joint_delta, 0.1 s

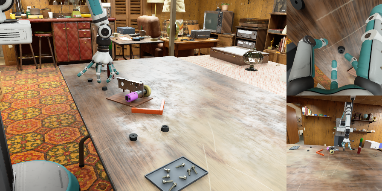R joints 0 46 116 9 24 74, 478 20 58, -10 7 -99, 12 -99 -8, 66, tips 0 -41 146, 111 -36 131, 24 33 147, -24 33 147, -111 -36 131. Torso joints 755. Base. Camera 178 -1259 437, 37 86 -35, 92 -39 0

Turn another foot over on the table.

R485532439612641315501t500500500i503499497m500500500r500500500l497499497 B500500500
